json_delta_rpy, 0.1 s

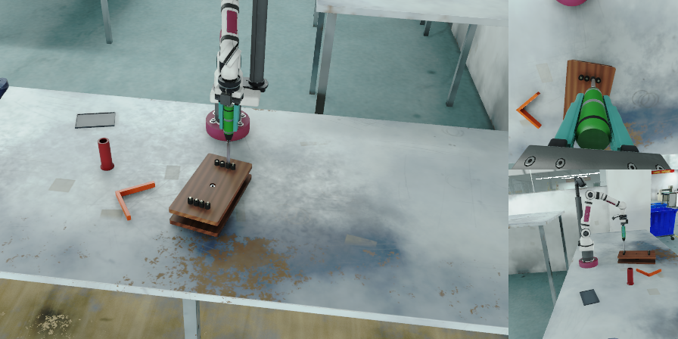R 323 48 231, 1 0 -100, 17 99 0, 34. Camera 1758 244 1191, -79 -6 -62, -11 99 4

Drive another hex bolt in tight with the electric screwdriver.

{"arm": {"position": {"x": 0.0, "y": -0.5, "z": 0.0}, "grip": 0.00}}
